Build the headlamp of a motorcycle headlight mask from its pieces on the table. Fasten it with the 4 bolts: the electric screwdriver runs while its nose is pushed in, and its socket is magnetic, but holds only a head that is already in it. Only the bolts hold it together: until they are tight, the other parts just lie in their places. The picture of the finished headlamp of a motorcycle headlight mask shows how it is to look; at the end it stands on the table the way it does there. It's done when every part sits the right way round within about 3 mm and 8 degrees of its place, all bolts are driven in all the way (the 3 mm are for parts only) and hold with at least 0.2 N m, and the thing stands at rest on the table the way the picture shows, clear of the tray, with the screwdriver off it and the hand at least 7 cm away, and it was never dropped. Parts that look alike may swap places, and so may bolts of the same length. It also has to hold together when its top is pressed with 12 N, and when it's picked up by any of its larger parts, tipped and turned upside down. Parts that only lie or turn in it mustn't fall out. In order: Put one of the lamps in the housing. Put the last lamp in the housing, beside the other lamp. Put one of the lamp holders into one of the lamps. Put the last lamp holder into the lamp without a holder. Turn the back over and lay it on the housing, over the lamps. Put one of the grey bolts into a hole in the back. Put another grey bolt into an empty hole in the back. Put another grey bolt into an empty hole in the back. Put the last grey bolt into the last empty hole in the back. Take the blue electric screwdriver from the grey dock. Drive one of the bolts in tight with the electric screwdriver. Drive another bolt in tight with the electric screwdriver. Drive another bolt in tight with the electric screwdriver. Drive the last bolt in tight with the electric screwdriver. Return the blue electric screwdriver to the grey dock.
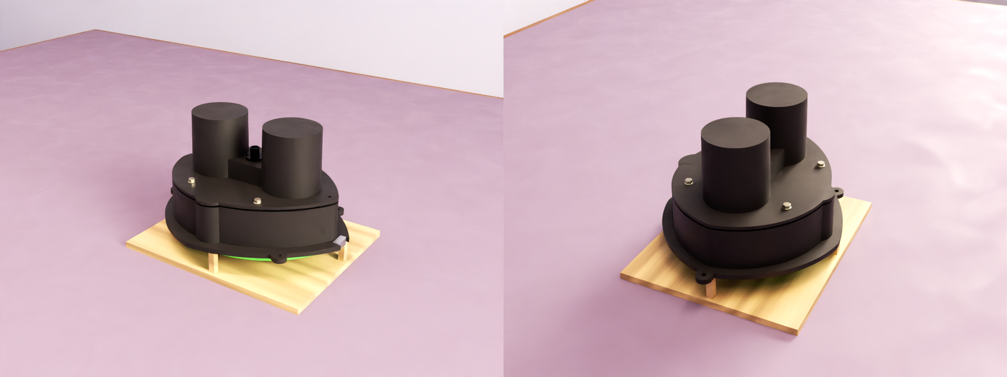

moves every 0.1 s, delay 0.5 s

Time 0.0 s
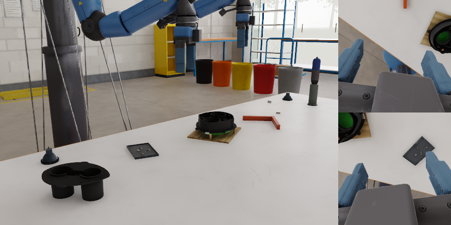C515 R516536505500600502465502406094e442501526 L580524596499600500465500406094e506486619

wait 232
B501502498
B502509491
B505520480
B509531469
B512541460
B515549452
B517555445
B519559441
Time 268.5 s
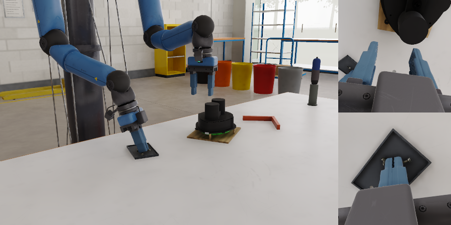C515 R482599493533594490466502406002e401514542 L531561531500600498590499457052e489512598

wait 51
R500502501 L500500500500501500461
R500497501 L500500500500505501500
R502490503501501500500 L500501500499510502500
R510481507504506501500 L499501500497518503500
R516477513509512502500 L498501501496526503500
R519480515515520502500 L498501500495532503500
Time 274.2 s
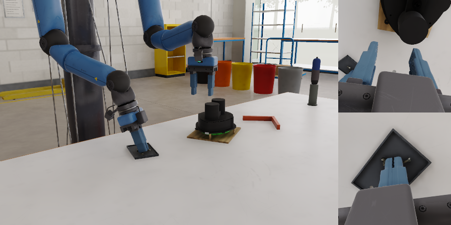C515 R482599493533594490466502406002e401514542 L531561531500600498590499457052e489512598

R518486515519525503500 L498501500493534504500
R515490514520527504500 L498501500492535504500
R514491514520528504500 L498501499492535503500
R514492513521528503500 L498501499491534502500
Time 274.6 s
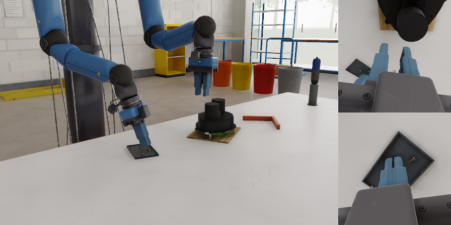C515 R485593495531595492460506408002e401514543 L531562531496600496579501438015e489512598

R514491512521528503500 L499500499490534501500
R513490511520528503500 L498500500489534501500
R513490511520528504500 L498499500488534500500
R513490511520528503500 L498500499487534500500
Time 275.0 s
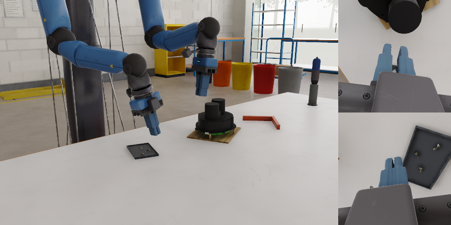C515 R492587502526596508429525434002e409513539 L530562531487599490537496407013e489512599

R513491510520528503500 L498500499486534499500
R515490510521528503500 L498500499486533498500
R516490510521528503500 L498500500485533498500
R516489511520528503500 L498500500484532497500
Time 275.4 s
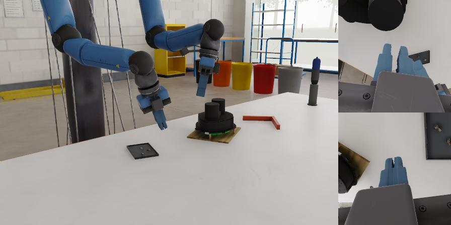C515 R498583508528592526408534480002e415511534 L529562531478596484486481403013e490512600

R517489512520527504500 L498500500484532497500
R517488513518525503500 L498500500483531496500
R516488512515522502500 L499500499482531495500
R514491510511516502500 L498500499481530495500
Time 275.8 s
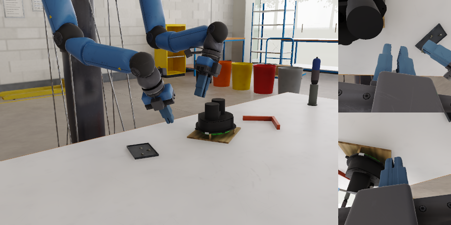C515 R504578512537584540408526530002e418510532 L529562530470593477441463428013e491512601

R510494506507509501500 L498499499480530495500
R506497502503504500500 L498499499479529494500
R502499501501501500500 L499500499479528493500
L498500499478528492500
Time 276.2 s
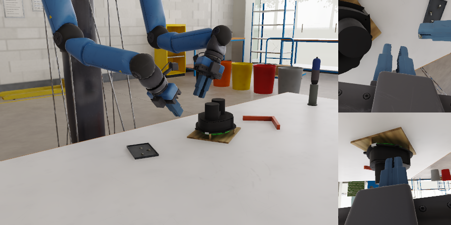C515 R512573517550574545427507568002e418510532 L528563530462588471415454475013e492512602

L498499499478527492500
R499500500 L497500500477526491500
L496501499479522492500
L490504494486514495500
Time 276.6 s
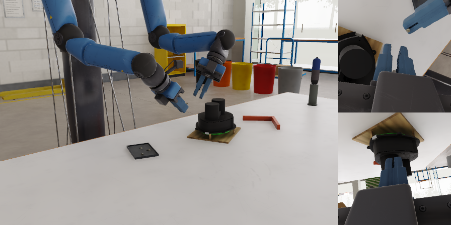C515 R516571520554571545436499577002e417510533 L527563529454581464412463529013e493512602

L486506489493507497500
L487506489
L490503491
L492502494
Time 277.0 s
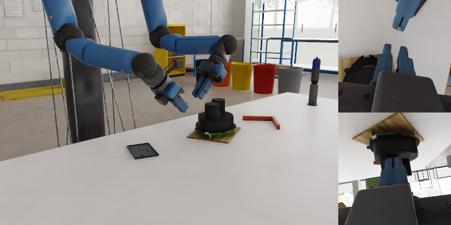C515 R516571520554571546436499577002e417510533 L526563529448574457429491570013e494512603

L495502496
L498501498
hold
hold
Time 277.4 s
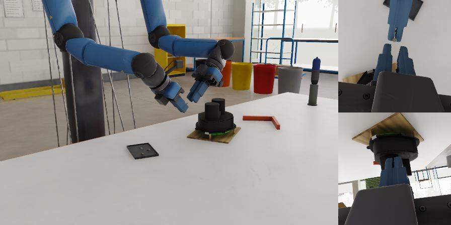C515 R516571520554571546436499577002e417510533 L521565525446572455436500577013e493512603

hold
hold
hold
hold
hold
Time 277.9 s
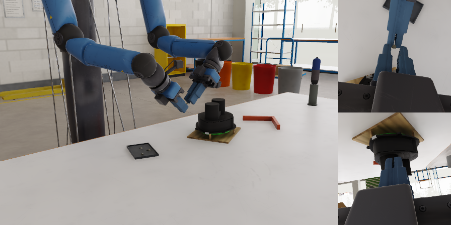C515 R516571520554571546436499577002e417510533 L520566523446572455436500577013e492512602

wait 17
L499500500
L498501499
L497501497
L497501497
L497501497
L497500497
L497500497
L497500497
L497500497
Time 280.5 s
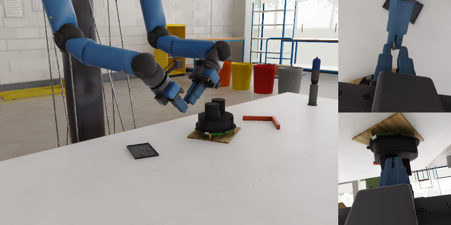C515 R516571520554571546436499577002e417510533 L519566522446572455436500577013e492512602

hold
hold
hold
hold
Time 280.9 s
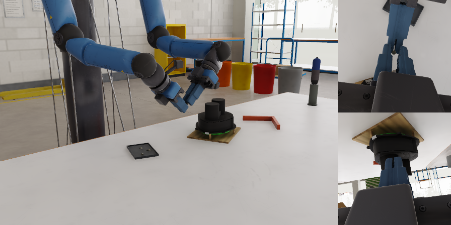C515 R516571520554571546436499577002e417510533 L518566521446572455436500577013e492512602

L500500501500500500487
hold
hold
hold
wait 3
